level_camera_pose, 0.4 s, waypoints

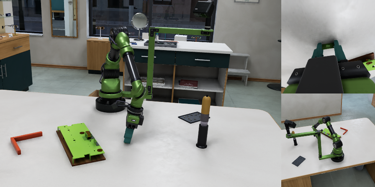R -35 595 1198, -21 98 -1, 3 0 -100, 35. Camera 612, 1 31 95, 100 -4 0
R491649550479598499503500400035

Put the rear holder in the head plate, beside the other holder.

R489644548479598499505500400000
